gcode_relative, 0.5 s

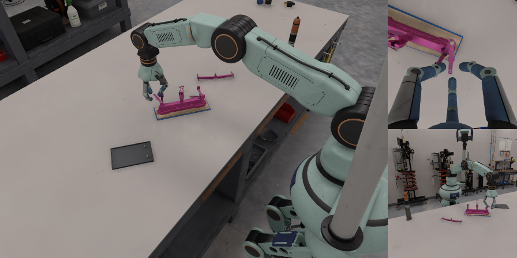R 667 32 87, 0 -1 -100, 72 70 0, 31, tips 0 -23 146, 21 12 146, -20 12 146. Base. Camera -14 649 836, 42 -54 -73, -79 -61 -1

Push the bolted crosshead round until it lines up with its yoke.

G91 G1 X1.7 Y12.1 Z-0.1 A0.0 B0.0 C13.1 S31.6
M100 (thumb) 0.0 -2.1 0.4
